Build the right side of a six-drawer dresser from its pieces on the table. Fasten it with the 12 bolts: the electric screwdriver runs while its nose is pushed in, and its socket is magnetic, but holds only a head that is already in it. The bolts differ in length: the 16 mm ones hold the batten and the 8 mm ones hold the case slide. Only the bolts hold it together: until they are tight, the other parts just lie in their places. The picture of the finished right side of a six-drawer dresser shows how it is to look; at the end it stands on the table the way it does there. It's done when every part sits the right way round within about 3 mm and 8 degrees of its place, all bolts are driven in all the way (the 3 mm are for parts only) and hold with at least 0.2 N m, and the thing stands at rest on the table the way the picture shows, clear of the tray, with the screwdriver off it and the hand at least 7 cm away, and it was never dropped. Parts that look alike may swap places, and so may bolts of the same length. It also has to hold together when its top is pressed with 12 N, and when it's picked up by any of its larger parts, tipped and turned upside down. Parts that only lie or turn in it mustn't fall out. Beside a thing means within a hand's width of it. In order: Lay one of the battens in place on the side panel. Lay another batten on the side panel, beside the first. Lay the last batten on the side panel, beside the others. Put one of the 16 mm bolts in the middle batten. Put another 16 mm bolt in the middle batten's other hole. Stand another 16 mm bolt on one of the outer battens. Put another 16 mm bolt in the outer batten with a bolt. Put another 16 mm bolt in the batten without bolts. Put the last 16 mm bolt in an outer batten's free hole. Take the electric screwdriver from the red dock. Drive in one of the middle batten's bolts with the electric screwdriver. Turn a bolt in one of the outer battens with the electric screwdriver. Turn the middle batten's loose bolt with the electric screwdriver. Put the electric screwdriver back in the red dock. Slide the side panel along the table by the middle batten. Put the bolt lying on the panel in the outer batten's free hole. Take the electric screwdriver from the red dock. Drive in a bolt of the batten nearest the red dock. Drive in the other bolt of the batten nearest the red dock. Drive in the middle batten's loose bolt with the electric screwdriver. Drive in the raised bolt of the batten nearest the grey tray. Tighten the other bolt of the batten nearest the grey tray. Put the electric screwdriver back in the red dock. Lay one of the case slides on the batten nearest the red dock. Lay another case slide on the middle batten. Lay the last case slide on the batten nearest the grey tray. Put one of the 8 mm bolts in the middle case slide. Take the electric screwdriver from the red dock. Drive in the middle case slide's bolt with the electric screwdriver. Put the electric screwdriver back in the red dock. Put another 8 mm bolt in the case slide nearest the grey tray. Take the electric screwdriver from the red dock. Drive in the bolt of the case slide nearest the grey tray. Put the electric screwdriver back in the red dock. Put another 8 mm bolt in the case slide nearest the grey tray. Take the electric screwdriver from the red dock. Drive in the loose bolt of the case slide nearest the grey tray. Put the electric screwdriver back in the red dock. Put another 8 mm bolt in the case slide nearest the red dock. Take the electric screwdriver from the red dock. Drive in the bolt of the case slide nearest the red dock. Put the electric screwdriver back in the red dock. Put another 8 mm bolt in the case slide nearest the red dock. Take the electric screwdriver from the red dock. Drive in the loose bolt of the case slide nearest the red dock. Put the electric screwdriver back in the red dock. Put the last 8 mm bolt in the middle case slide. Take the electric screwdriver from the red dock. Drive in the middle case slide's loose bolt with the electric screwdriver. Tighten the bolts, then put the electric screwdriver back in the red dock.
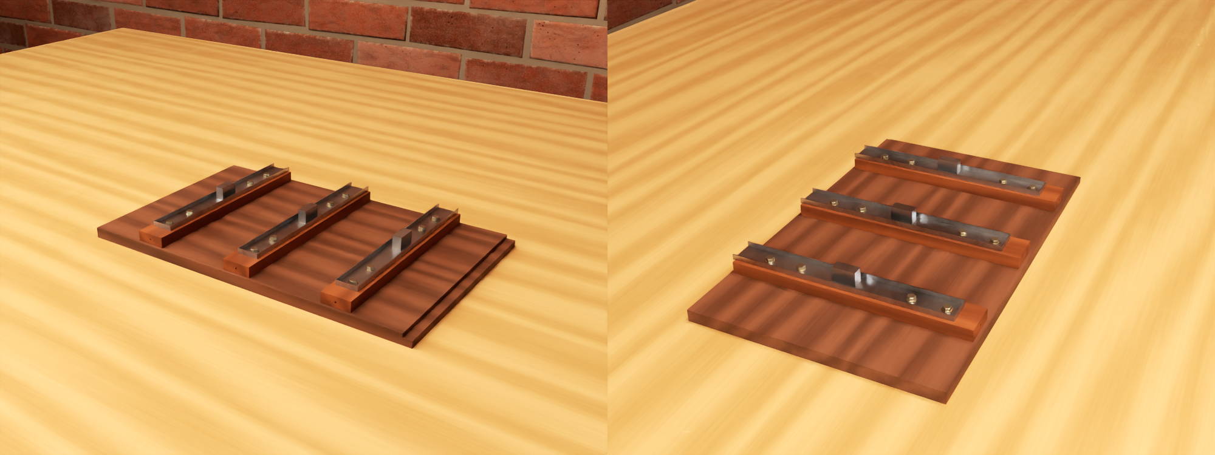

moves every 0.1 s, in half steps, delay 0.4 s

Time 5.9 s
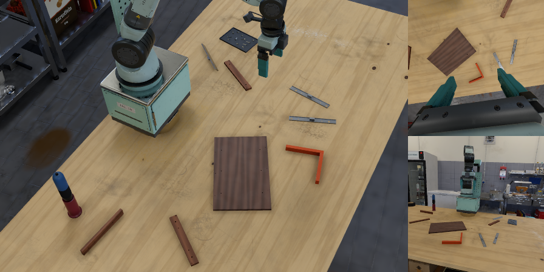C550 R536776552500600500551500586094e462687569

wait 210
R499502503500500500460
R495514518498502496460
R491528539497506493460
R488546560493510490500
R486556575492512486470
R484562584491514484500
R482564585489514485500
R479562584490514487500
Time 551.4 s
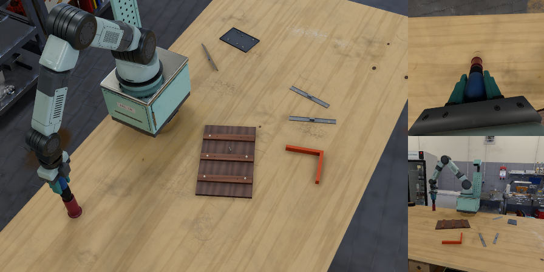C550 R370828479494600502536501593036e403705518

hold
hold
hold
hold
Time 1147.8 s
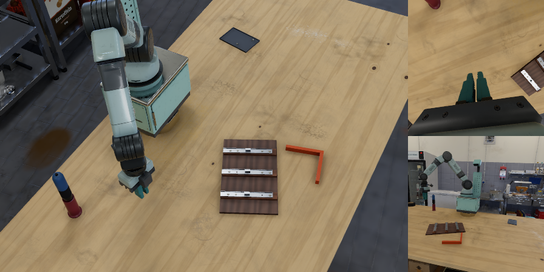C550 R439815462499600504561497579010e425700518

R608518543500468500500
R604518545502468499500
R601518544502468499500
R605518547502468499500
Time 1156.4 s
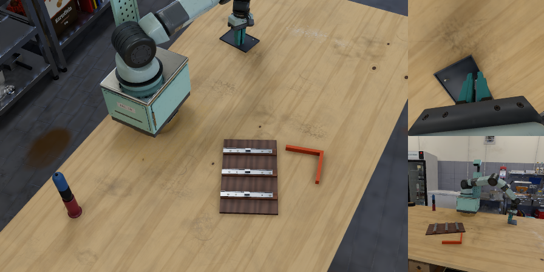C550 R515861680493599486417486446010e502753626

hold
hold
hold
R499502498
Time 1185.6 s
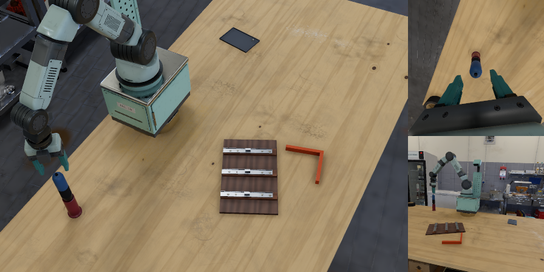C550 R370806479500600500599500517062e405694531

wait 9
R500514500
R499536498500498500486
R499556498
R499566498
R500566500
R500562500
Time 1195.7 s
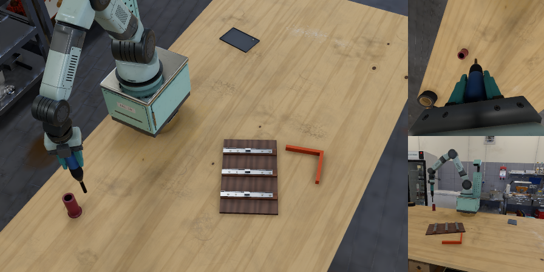C550 R391797476499600500599501517035e416689537

R611508498
R614510499
R613510501
R612512504
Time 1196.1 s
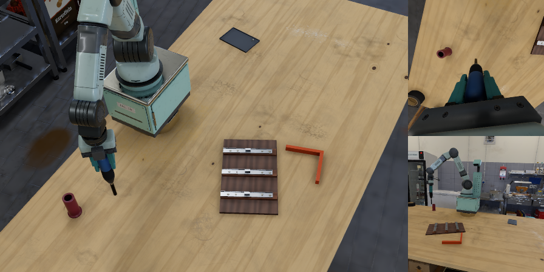C550 R414798474500600500599501517035e424688537

R614512503
R613512506
R613512508
R612512508
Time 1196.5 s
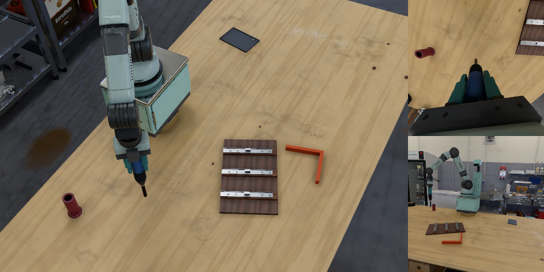C550 R437800474500600500599500517035e432689536

R612514510
R611516513
R610518514
R610518516
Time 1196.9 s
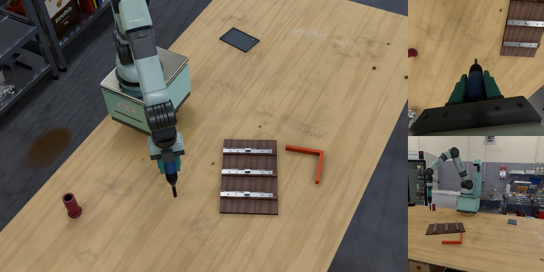C550 R461803474500600500599500517035e441691534

R609518516
R610520520
R611522522
R605522522
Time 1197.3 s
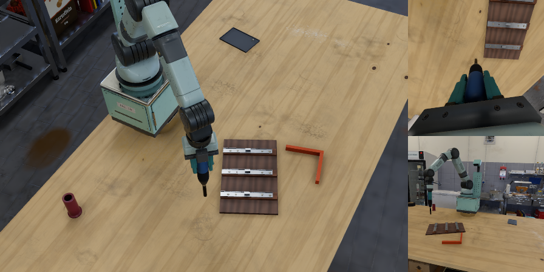C550 R484807477500600500599500517035e453696531

R593522521
R579520519
R565518517
R543518511
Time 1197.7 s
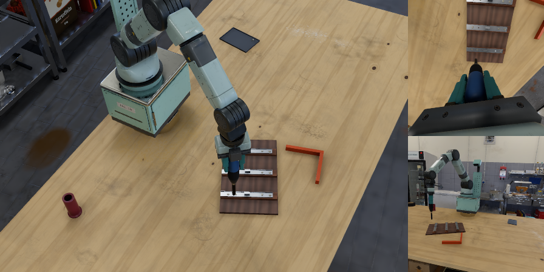C550 R507812480500600500599500517035e466703530

R525518506
R512514503
hold
hold
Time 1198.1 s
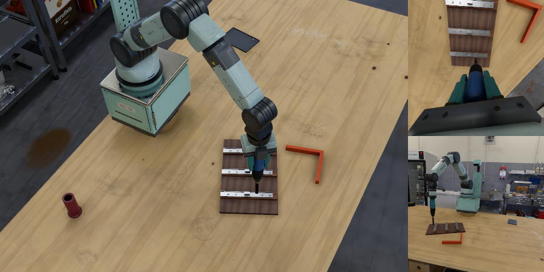C550 R524816484500600500599500517035e476710530

hold
hold
hold
hold
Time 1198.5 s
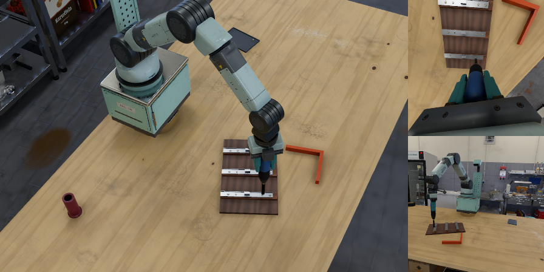C550 R527819485500600500599500517035e479712530

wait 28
R498498501
R498502505
R497506508
R499510507
R500510504
hold
R499500503
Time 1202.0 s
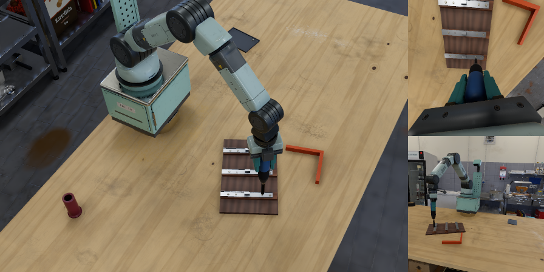C550 R527820485500600500599500517035e478712530

hold
hold
hold
hold
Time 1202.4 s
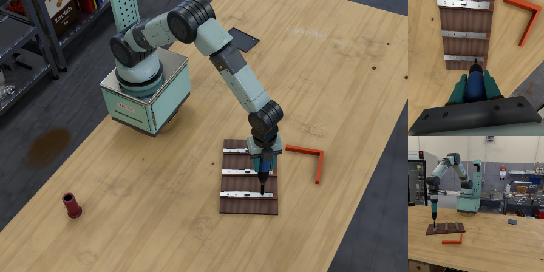C550 R527822487500600500599500517035e479712530

R500500500
R500506500
R500508500
R500510500
R500510500
hold
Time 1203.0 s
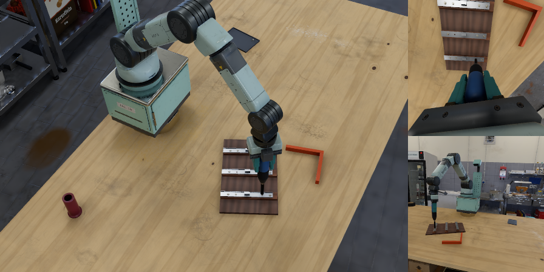C550 R527822487500600500599500517035e479712530

hold
R498506501
hold
R498508501
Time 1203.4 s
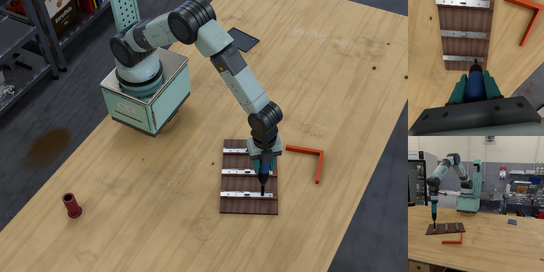C550 R527824487500600499599500517035e480713530

hold
hold
R499508503
hold
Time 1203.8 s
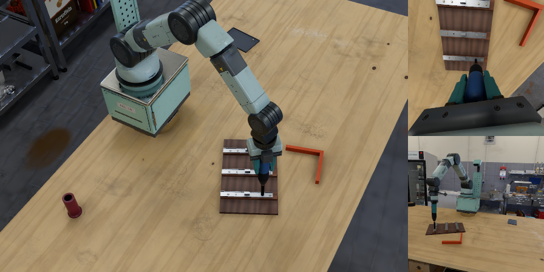C550 R527824486500600499599500517035e480713529

hold
R498508501
hold
hold
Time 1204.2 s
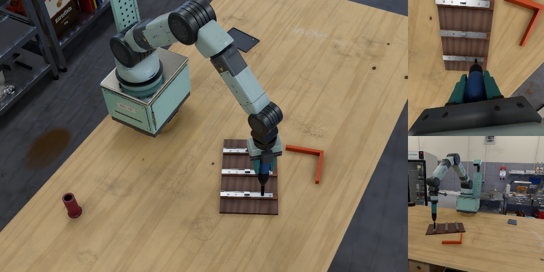C550 R527824487500600499599500517035e480713529

hold
hold
Re511506506
hold
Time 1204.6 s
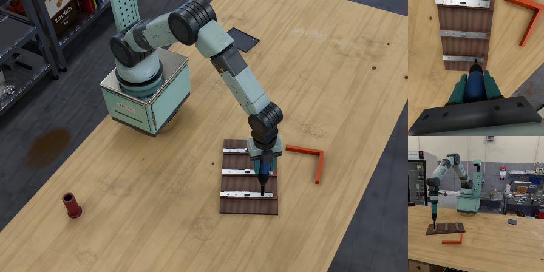C550 R527824487500600499599500517035e480713529

hold
R500508500
hold
R499508498
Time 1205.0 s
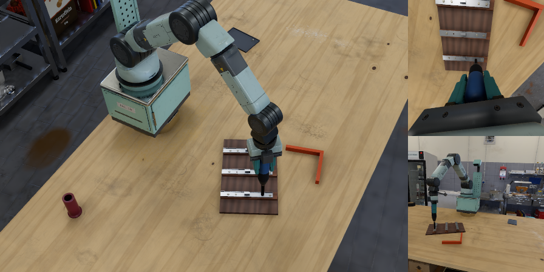C550 R527824486500600500599500517035e480714530

hold
hold
R498508501
R499508503
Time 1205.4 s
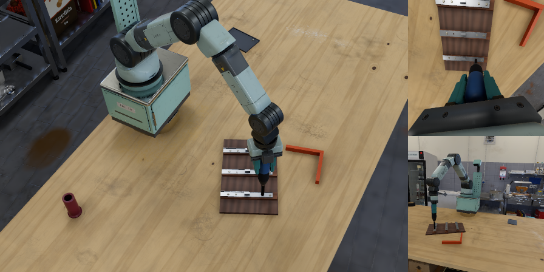C550 R527824486500600500599500517035e481714530

R497508503
R497508503
R497508503
R498508505
